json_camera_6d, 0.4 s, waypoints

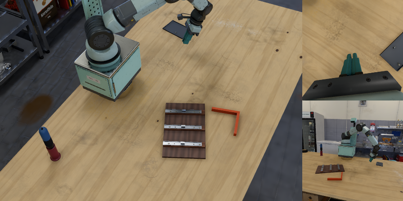R 186 -320 2053, -33 67 67, -22 -74 63, 5. Camera 1465, -6 -64 -77
{"arm": {"position": [0.186, -0.320, 2.053], "rotation": [-0.918, -0.057, -0.392, -0.223, -0.743, 0.631], "gripper": 0.005}}

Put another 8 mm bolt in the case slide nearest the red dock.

{"arm": {"position": [0.191, -0.235, 1.966], "rotation": [-0.846, -0.450, -0.285, 0.196, -0.761, 0.619], "gripper": 0.003}}
